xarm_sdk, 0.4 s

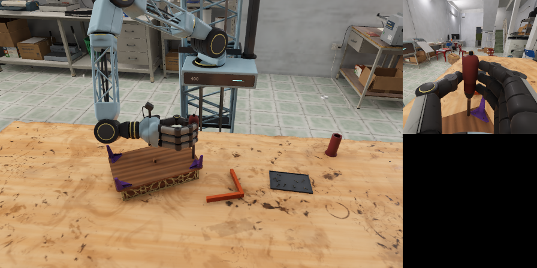R 581 -30 197, -17 98 -1, 98 17 -3, 29, tips 0 -27 175, 30 25 177, 0 26 177, -30 24 178. Camera 1359 60 702, -83 -6 -56, -8 100 2
arm.set_servo_cartesian([580.6, -29.6, 196.9, -116.7, -88.2, 36.6])
arm.set_gripper_position(164)
arm.move_thumb(0.0, -26.7, 175.4)
arm.move_index(30.3, 25.5, 177.3)
arm.move_middle(0.0, 26.0, 177.4)
arm.move_ring(-30.3, 23.6, 177.6)

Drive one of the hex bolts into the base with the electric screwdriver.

arm.set_servo_cartesian([579.7, -29.4, 193.7, -119.1, -88.1, 38.9])
arm.set_gripper_position(83)
arm.move_thumb(0.0, -7.1, 167.7)
arm.move_index(30.3, 14.0, 173.6)
arm.move_middle(0.0, 14.2, 173.6)
arm.move_ring(-30.3, 12.7, 173.8)
